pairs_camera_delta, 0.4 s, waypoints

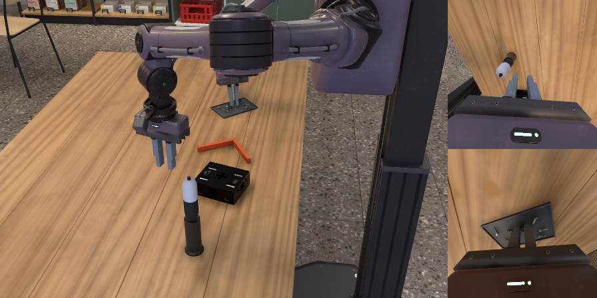R 39 -173 1917, 9 95 30, 97 -15 20, 8. L -131 29 1163, 2 84 54, -90 -22 38, 20. Base. Camera 896, -3 -84 -53

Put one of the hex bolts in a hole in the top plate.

R: position x=-1 y=-13 z=-17 rotation rx=-1.2 ry=-4.6 rz=+0.6 grip=-8 | L: position x=+0 y=+0 z=+0 | base forward=+0 left=+0 turn_left=+0.0
